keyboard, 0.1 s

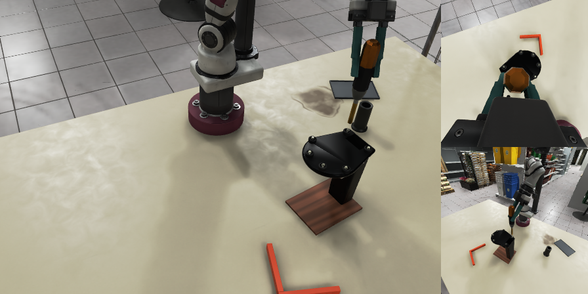R 306 501 750, -1 87 -50, -100 0 3, 30. Camera 871, 2 69 72, 100 -2 0

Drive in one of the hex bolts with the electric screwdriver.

> x30
